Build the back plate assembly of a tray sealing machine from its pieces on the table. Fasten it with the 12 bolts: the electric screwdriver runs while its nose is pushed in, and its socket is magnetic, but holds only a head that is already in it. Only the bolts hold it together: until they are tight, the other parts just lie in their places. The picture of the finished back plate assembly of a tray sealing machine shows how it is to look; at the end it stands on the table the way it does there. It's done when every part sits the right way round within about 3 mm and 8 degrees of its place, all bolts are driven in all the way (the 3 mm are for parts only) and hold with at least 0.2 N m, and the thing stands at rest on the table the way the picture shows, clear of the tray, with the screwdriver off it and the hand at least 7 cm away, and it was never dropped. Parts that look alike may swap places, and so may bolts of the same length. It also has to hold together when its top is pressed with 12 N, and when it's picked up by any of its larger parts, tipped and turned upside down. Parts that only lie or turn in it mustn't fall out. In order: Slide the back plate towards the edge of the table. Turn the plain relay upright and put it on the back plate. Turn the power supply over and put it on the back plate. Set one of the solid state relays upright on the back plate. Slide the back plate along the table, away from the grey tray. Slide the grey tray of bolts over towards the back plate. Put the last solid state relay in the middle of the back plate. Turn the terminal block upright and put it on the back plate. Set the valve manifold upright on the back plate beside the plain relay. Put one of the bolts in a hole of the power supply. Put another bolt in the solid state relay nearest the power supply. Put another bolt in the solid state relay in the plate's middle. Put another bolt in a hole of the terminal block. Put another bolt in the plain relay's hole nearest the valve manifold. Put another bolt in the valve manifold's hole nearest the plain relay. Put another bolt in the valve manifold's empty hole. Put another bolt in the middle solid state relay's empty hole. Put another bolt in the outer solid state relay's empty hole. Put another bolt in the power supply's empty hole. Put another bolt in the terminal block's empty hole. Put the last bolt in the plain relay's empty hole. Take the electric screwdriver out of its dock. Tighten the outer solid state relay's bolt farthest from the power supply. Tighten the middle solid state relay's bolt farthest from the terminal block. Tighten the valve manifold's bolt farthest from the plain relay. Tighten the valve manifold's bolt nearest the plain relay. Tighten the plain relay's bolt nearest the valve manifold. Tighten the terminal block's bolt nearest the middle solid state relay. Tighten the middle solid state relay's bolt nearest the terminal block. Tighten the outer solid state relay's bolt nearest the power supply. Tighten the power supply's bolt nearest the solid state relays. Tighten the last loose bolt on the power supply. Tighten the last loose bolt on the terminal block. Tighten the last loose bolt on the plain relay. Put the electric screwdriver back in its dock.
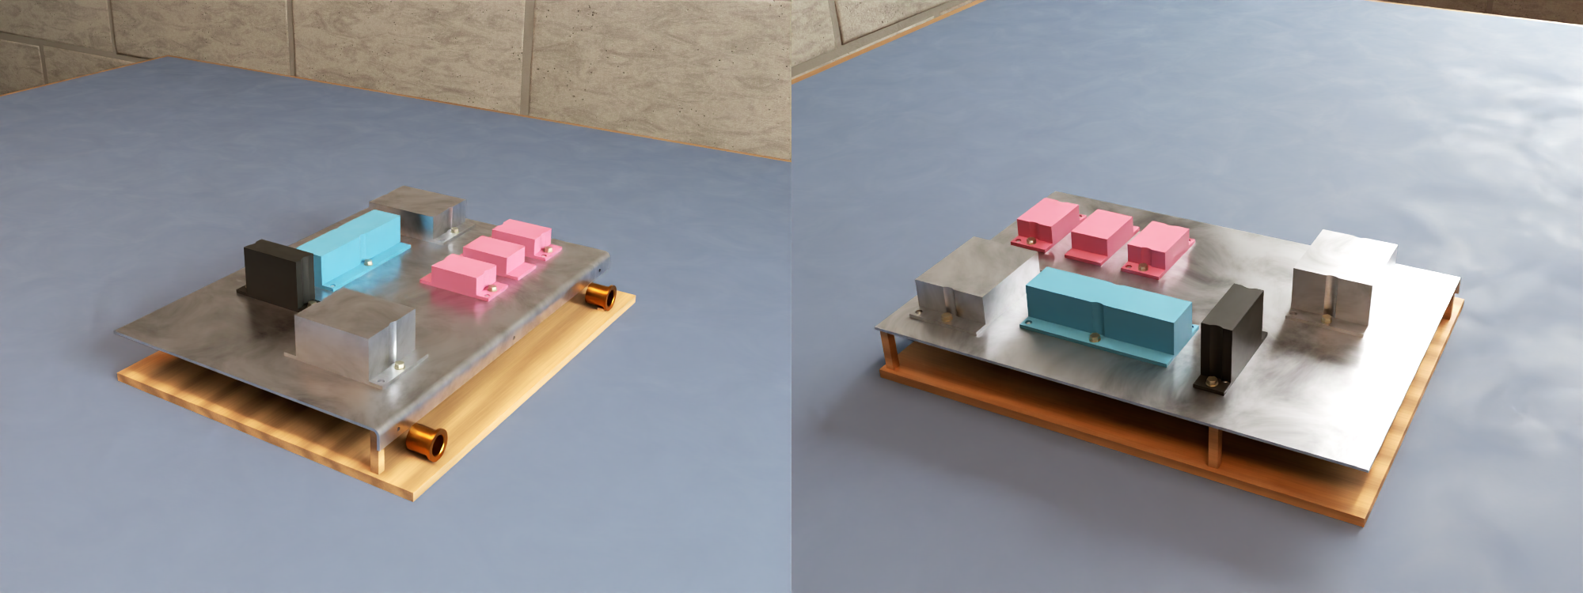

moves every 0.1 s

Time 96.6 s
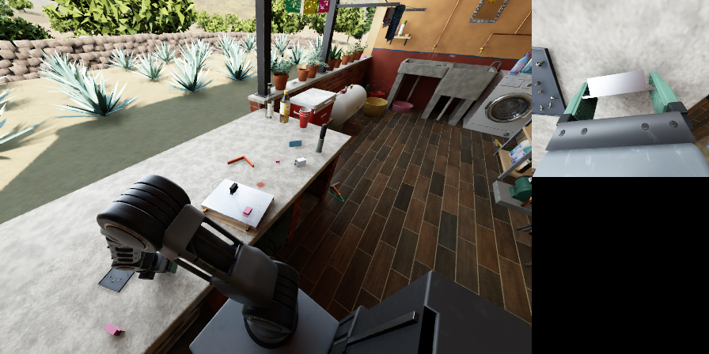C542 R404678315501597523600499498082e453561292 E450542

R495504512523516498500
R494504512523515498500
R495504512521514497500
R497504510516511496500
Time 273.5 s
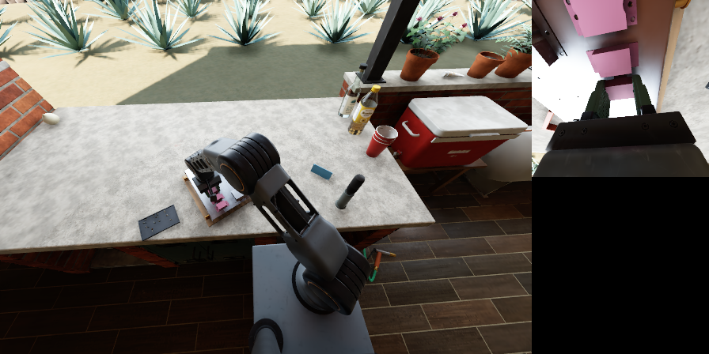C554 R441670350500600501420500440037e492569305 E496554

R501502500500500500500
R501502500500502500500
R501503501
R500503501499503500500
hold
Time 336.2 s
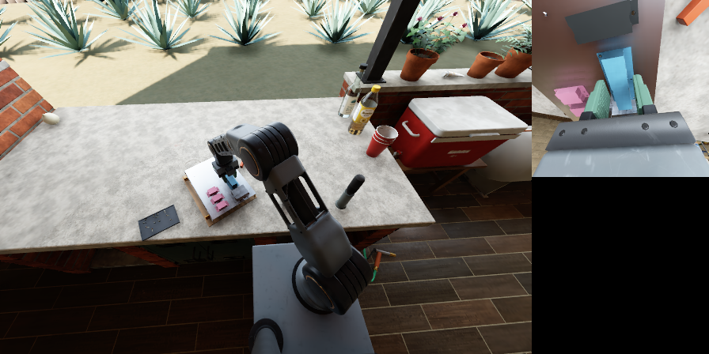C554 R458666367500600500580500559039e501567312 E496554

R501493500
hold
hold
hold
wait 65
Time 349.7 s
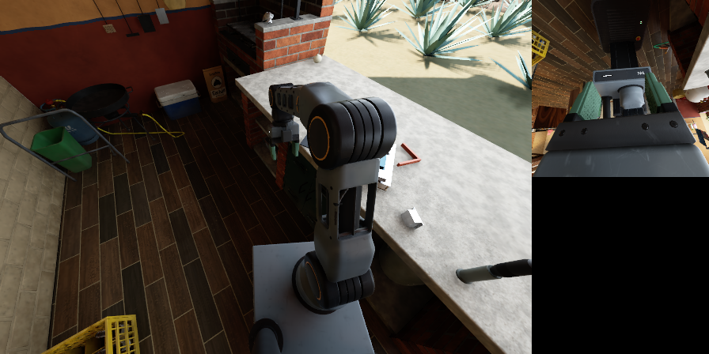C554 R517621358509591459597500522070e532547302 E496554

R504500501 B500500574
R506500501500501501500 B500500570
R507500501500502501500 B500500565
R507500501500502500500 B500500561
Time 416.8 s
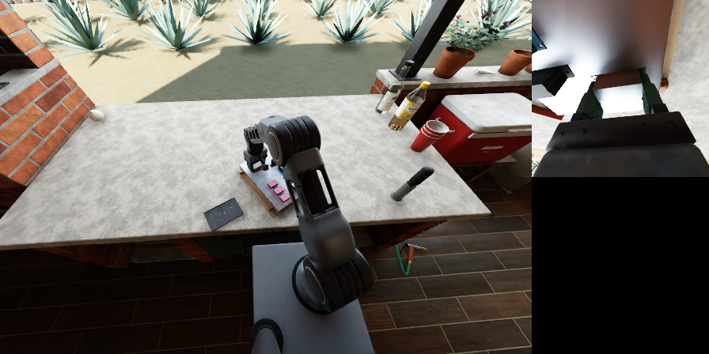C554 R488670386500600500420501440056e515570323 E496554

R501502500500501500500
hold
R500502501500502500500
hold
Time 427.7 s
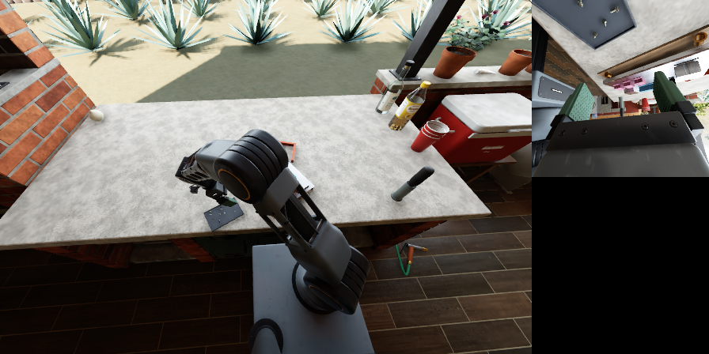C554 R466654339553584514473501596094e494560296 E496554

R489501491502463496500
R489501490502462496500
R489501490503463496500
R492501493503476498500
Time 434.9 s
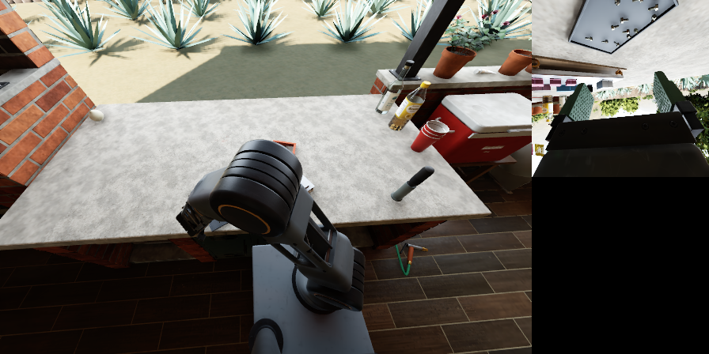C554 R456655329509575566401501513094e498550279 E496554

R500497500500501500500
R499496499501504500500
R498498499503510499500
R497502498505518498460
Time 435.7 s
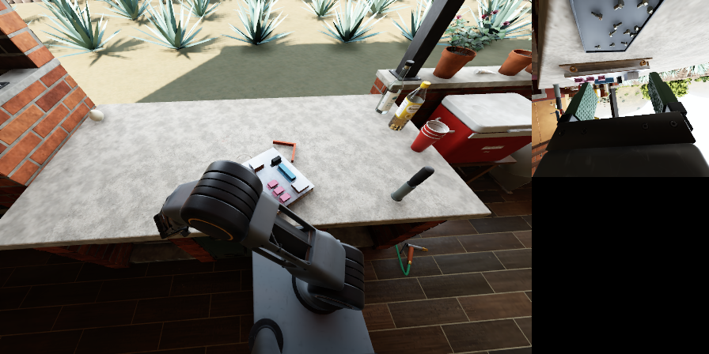C554 R453657327543566562418500557081e483564280 E496554

R492518493506536492460
R492517493505534492467
R492517494504532493500
R493516495503528493500
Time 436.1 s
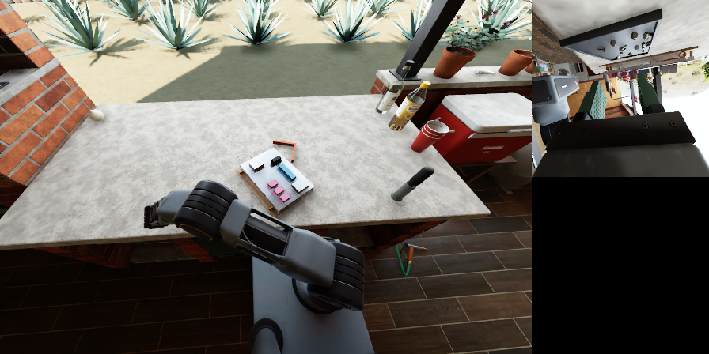C554 R449666323579553530464501593046e471586287 E496554

R495515497502523494500
R496513498501516496500
R498509499500508498500
R499505500500503499500
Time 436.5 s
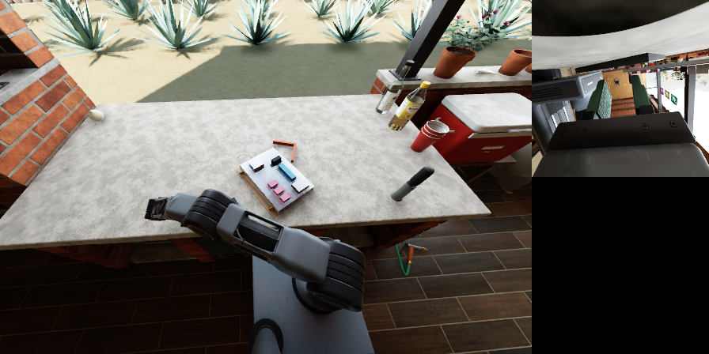C554 R447671322588547509489501599034e468601291 E496554

R500502500
hold
R500500500
hold
hold
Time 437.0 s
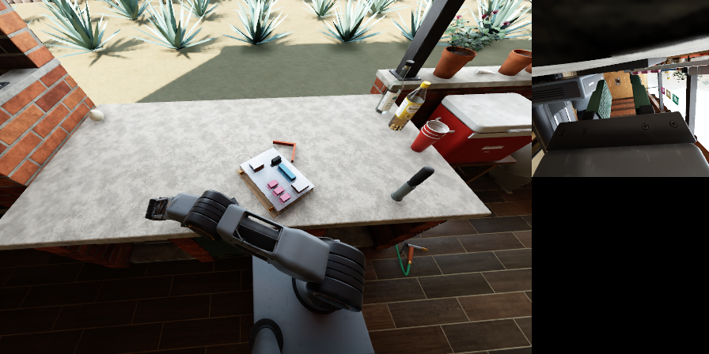C554 R447672322588546509490501599034e468602292 E496554

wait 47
R500500500500501500478
R501501500
R501502500500501500500
R501502500500501500500
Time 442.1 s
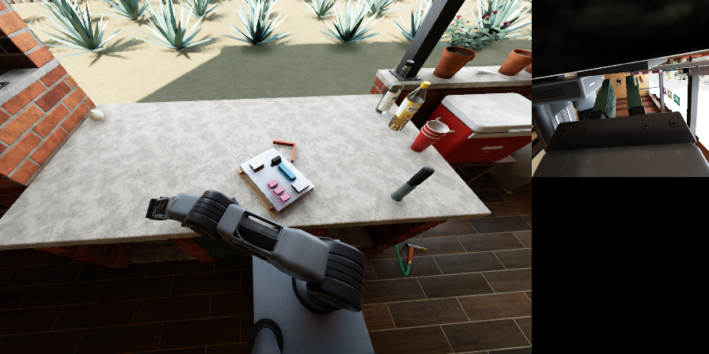C554 R447673322588546508491500600016e468602292 E496554

R501503501500502500500
R501504501
R500504500
R500504500
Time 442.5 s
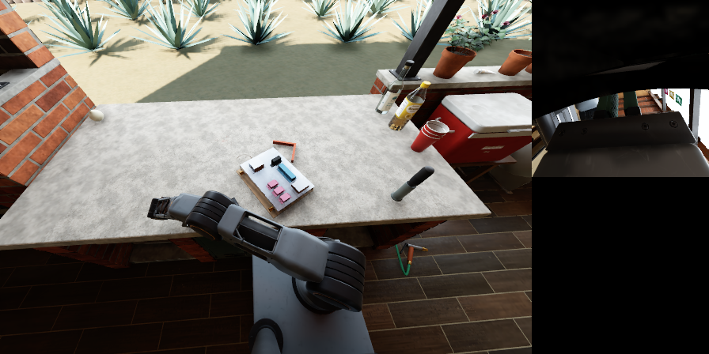C554 R447674322588546506493500600012e468604293 E496554

R500503500
R500503500
R500502500
R501502500
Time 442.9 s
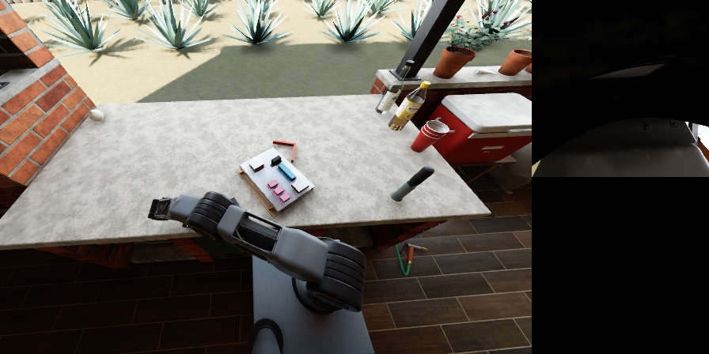C554 R447675322588546506493500600012e468605293 E496554

R501502500
R500500500
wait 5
R500500500500500500488
hold
hold
hold
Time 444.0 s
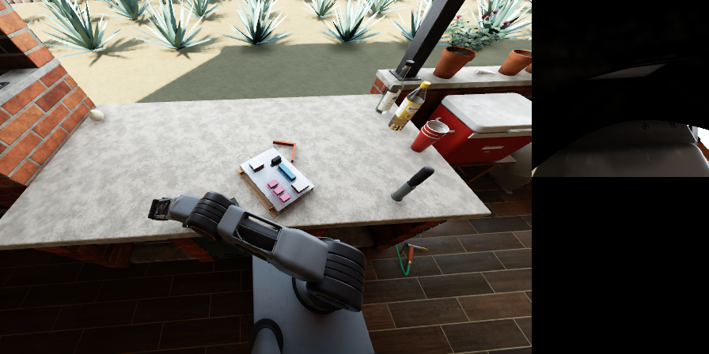C554 R447676322588546506493500600012e468605293 E496554

hold
R501500500
hold
hold
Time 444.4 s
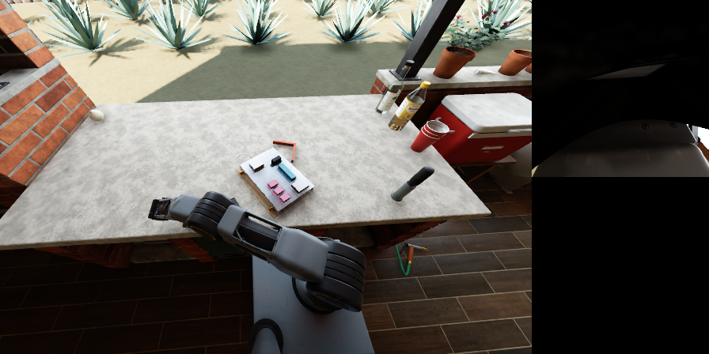C554 R447675322588546506493500600006e468605293 E496554

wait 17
R500499500
R501497501500501501500
R505494502500504502500
R512491503500510504500
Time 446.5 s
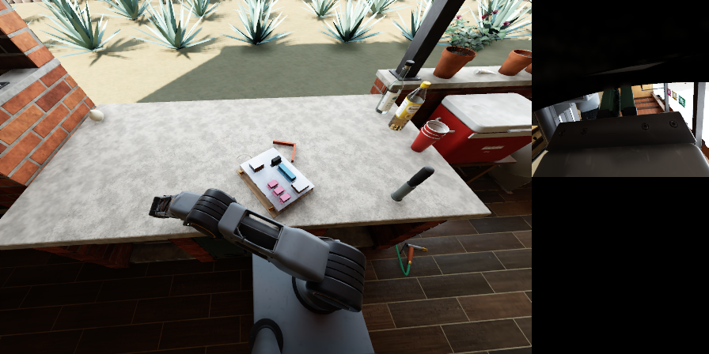C554 R448674323588548504495500600006e469603293 E496554

R520489505500517508500
R529488508501524511500
R535488510503530513500
R538488511504533513500
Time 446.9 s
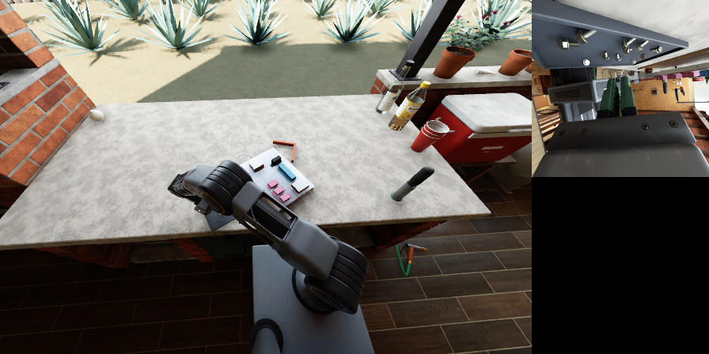C554 R462669326573562473534500594006e478587302 E496554

R539489511506534513500
R539489511508534513500
R538489511510534512500
R537490511511535510500
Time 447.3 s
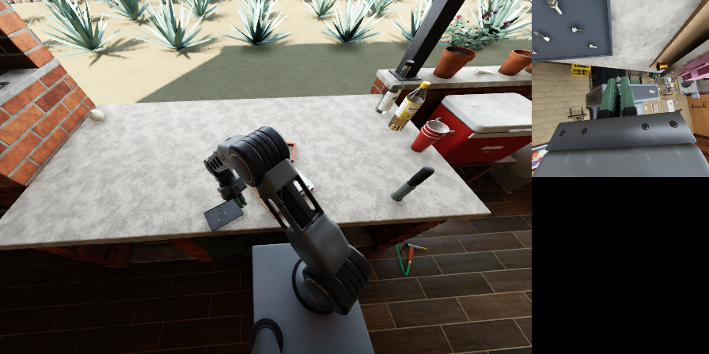C554 R479664331540578452577500564006e497568309 E496554

R537491511512535508500
R537493511513534506500
R536496511514533505500
R535499511515533503500
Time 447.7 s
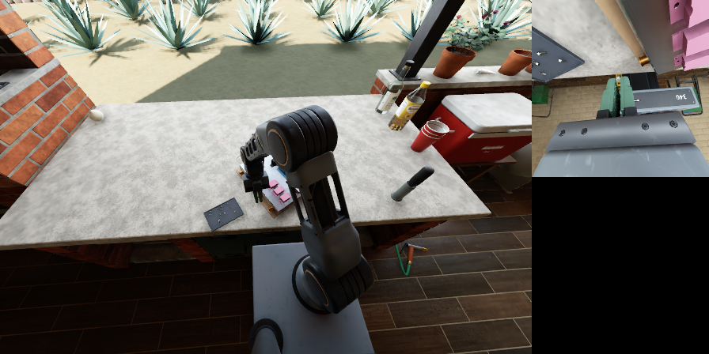C554 R494662336507590457598500517006e515555308 E496554

R535500511515534501500
R535500512515534499500
R535500513515534497500
R535500514514534495500
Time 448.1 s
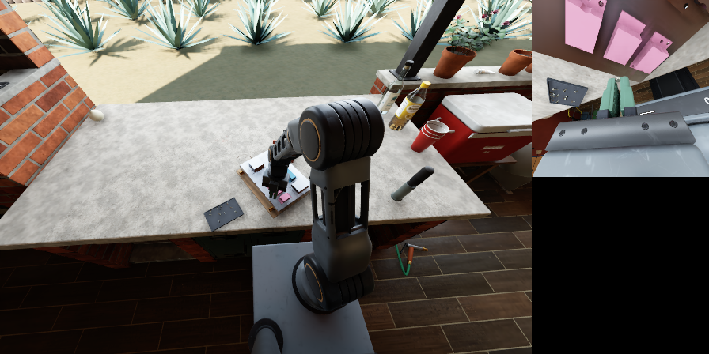C554 R510662342492598480594500466006e528548302 E496554

R534501514513533493500
R533502514512532491500
R530503513510529491500
R524504512508523493500
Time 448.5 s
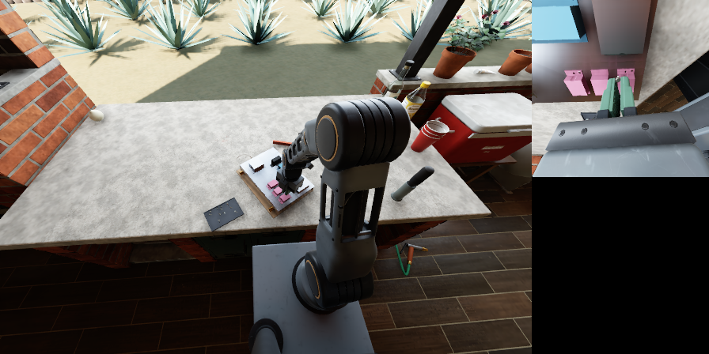C554 R522663347497600497572500430006e533545299 E496554

R517506509505516494500
R509506505502508496500
R503504502501503498500
hold
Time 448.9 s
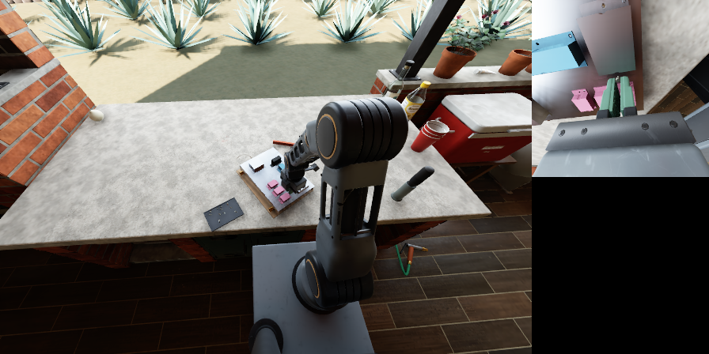C554 R527665350503600502560500420006e534546301 E496554

R500500500
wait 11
R501501500
R502501501
R502501502
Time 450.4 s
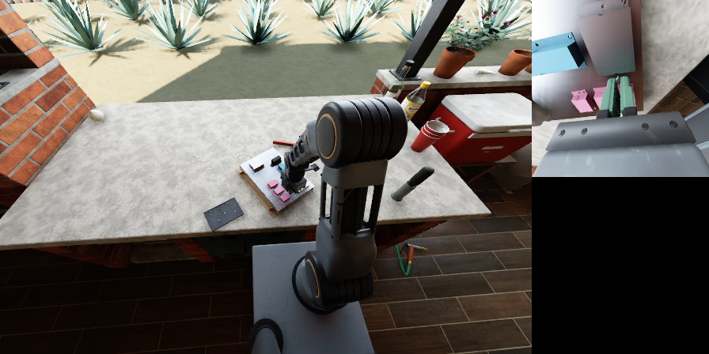C554 R527666350503600502560500420006e534546301 E496554

R501502502
R501503501
R501504500
R500505500
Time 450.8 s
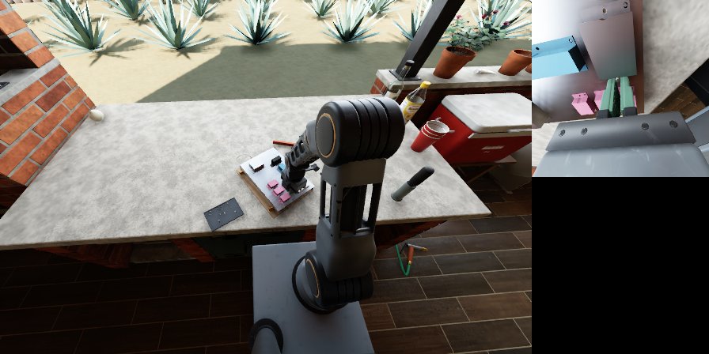C554 R528667350503600502560500420006e534547302 E496554

R500506500
R500505500
R500504500
R500503500
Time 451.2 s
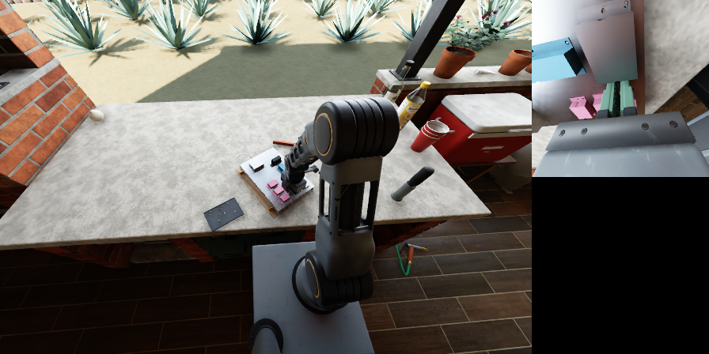C554 R528669350503600502560500420006e533548304 E496554

R500502500
R500502500
R500502500
hold
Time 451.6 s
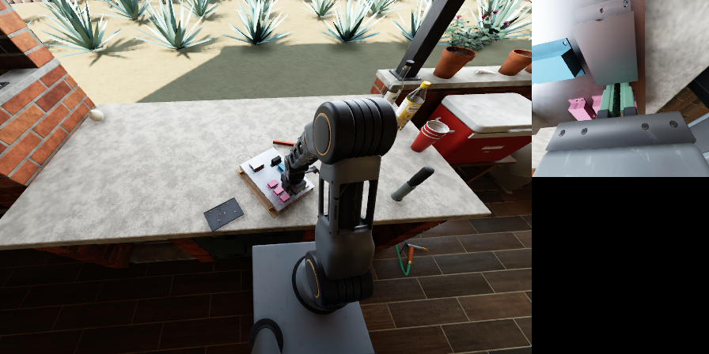C554 R528670350503600502560500420006e533548305 E496554

hold
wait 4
R500501500500500500514
R500501500500500500505
hold
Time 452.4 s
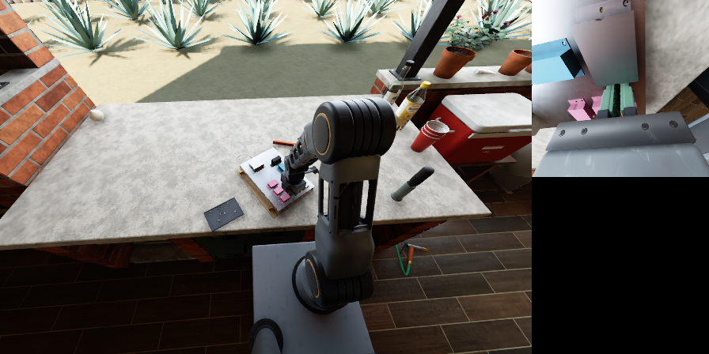C554 R528670350503600502560500420010e533549305 E496554

hold
hold
R501498500
R501495500
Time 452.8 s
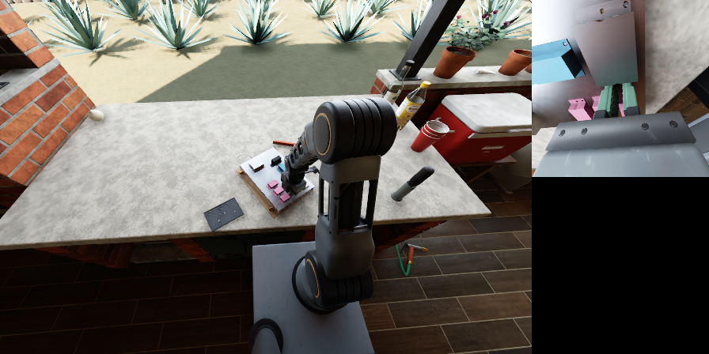C554 R528670350503600502560500420011e533548305 E496554

R500491500
R500488500500500500515
R500489500
R500492500
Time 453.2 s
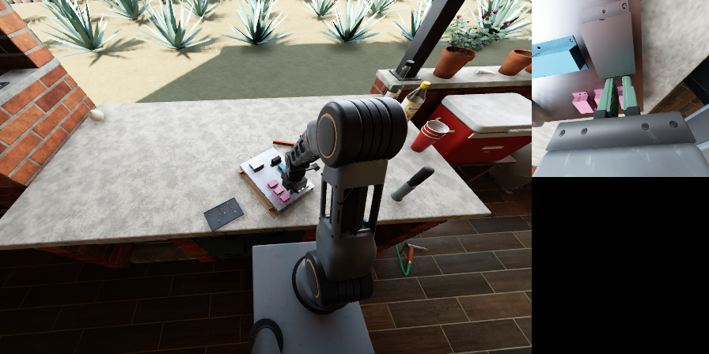C554 R528665350503600502560500420011e534546301 E496554

hold
hold
hold
hold
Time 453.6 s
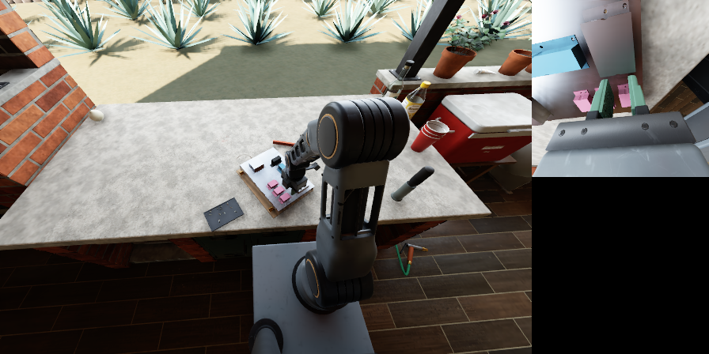C554 R528665350503600502560500420026e534546301 E496554

hold
hold
hold
hold
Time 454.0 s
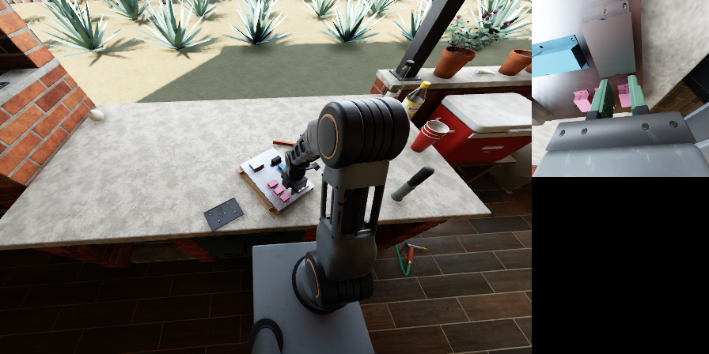C554 R528665350503600502560500420026e534546301 E496554

hold
hold
hold
hold
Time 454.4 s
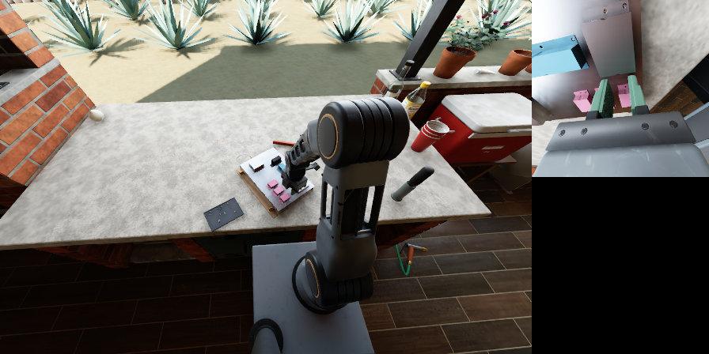C554 R528665350503600502560500420026e534546301 E496554

hold
hold
hold
hold
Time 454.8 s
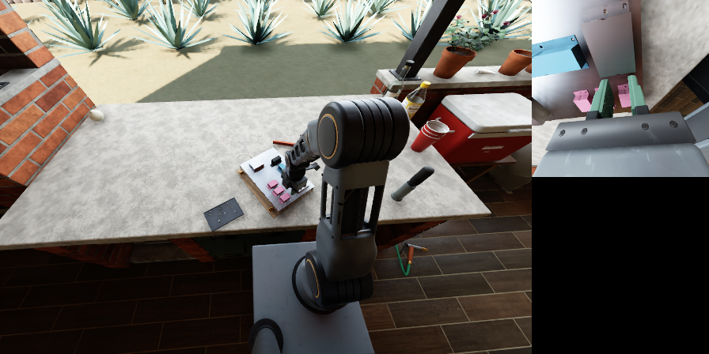C554 R528665350503600502560500420026e534546301 E496554

hold
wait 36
R500498500
R500496500
R496494499499496502500
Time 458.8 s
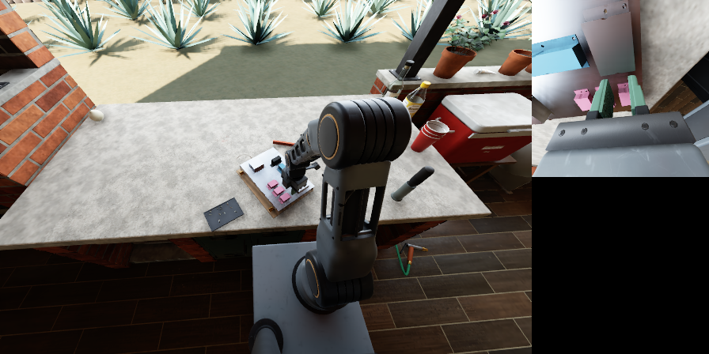C554 R528664350503600502560500420026e534546300 E496554

R492493497497490504508
R486494494495483505500
R480496491492476507500
R475497490490471508500
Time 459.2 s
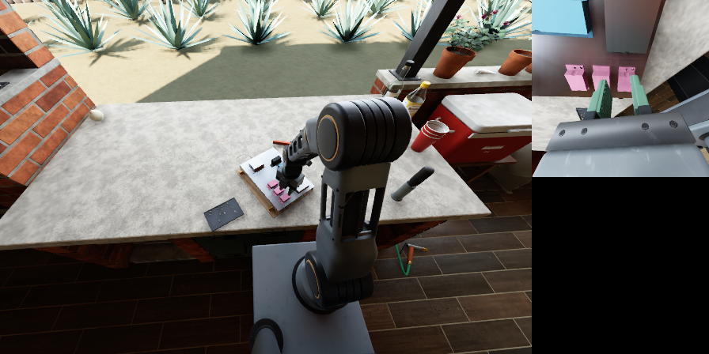C554 R521661347495600492581499441034e533545299 E496554

R473498491488468508500
R473499491486466506500
R473500491485466505500
R472500492485466503500
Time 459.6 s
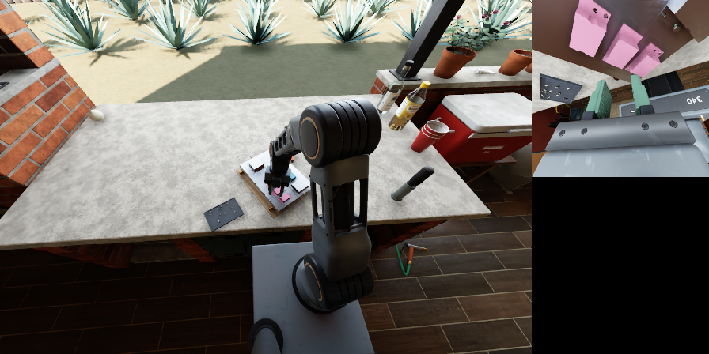C554 R509661343497595469599500488034e528549304 E496554

R472500493485466501500
R473501493485466499500
R472502494485467497500
R472504495486467495500
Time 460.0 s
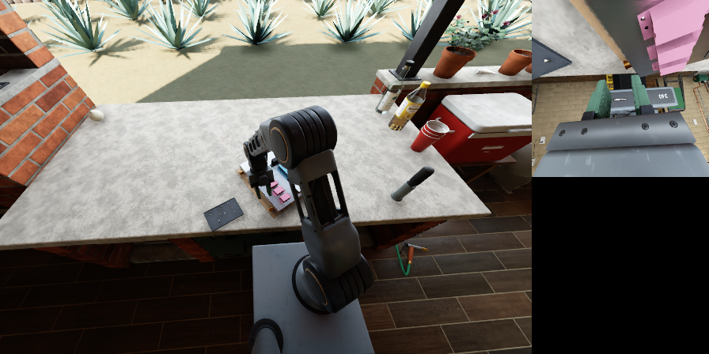C554 R496661340521585452592500539034e516557311 E496554

R471506495487467493500
R471507495487467491500
R470508496488466490500
R468509497490466489500
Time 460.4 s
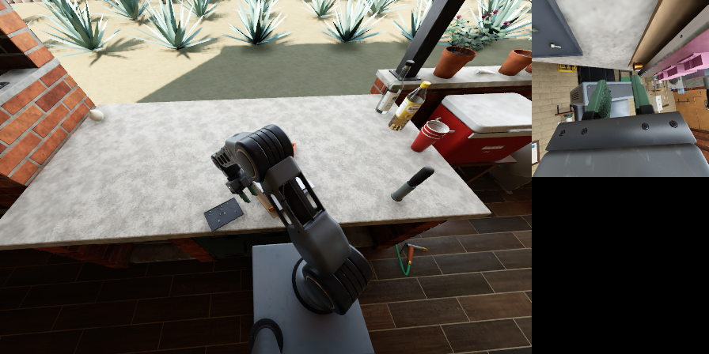C554 R485664338552573455566500575034e499570313 E496554

R468509496492466488500
R468509495494467487500
R469509495496468486500
R473509496498472488500
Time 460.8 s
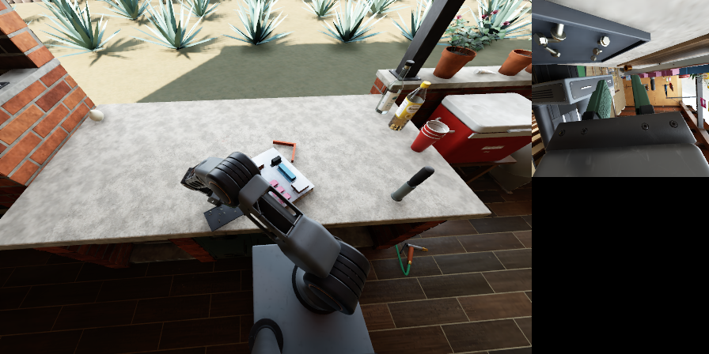C554 R470668336583554487516500599034e482585307 E496554

R478510497499478491500
R486509498500485494500
R493508499500492496500
R497504499500497499500
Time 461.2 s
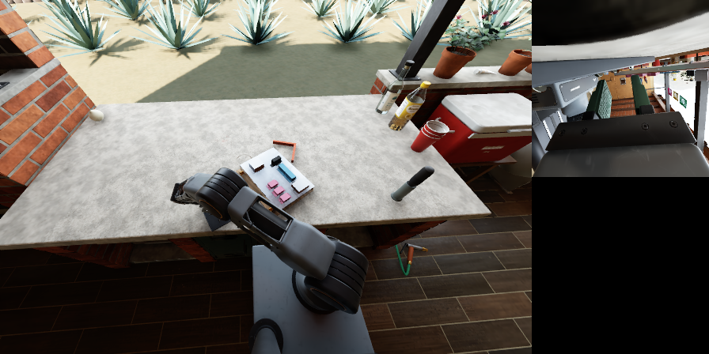C554 R464672335588547503496500600034e475593302 E496554

R499502500500499500500
hold
hold
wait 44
R500500500500500500478
